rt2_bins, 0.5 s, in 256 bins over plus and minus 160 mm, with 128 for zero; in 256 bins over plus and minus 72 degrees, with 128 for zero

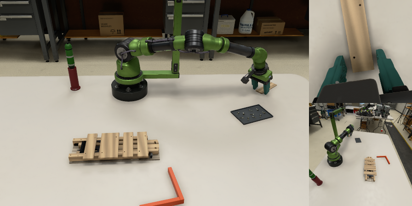R 11 627 17, -25 32 -91, 78 62 0, 50. Camera 1177 86 723, -83 2 -56, 3 100 0

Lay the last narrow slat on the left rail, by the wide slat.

0 128 128 128 128 128 127 176
